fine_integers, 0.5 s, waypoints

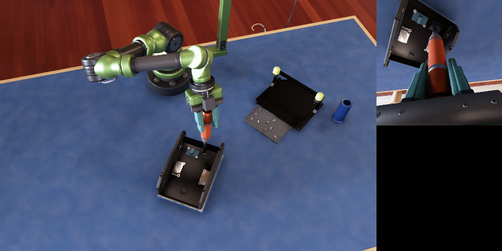R 373 37 193, 35 4 -93, -10 99 1, 34. Camera 962 -178 1086, -55 15 -82, 26 97 0
37293,3714,19287,-1367,27745,386,3439

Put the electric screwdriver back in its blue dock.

37281,3742,20282,-1367,27741,363,0
